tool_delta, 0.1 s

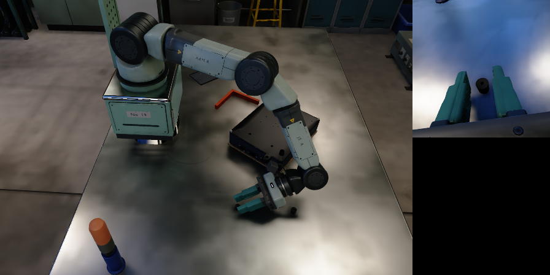R 97 804 527, -90 41 -17, -19 0 98, 30. Camera 831, 0 71 71, 100 1 0

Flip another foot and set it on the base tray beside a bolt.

R495500504
